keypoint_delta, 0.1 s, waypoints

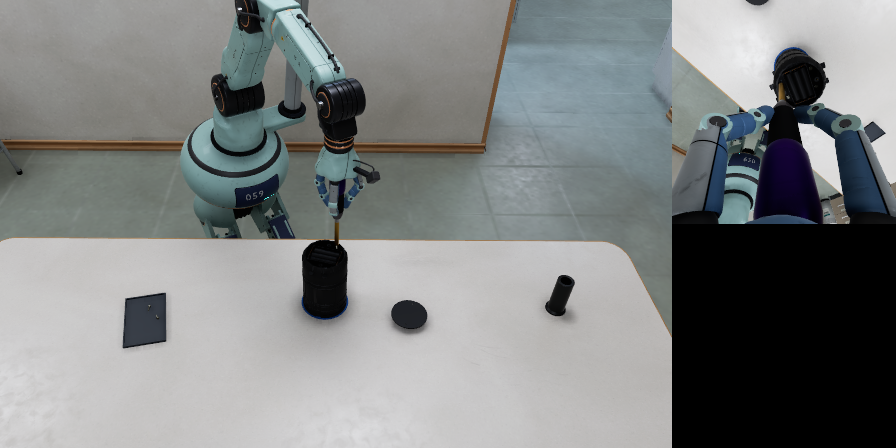R 11 820 985, -2 100 -2, -93 -3 -36, 21, tips 0 -19 146, 16 10 146, -15 9 146. Base. Camera 1109, 1 66 75, 100 -1 0

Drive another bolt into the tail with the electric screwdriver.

R499508501507499501497499499t501531480i462474461m534480471 B500500500
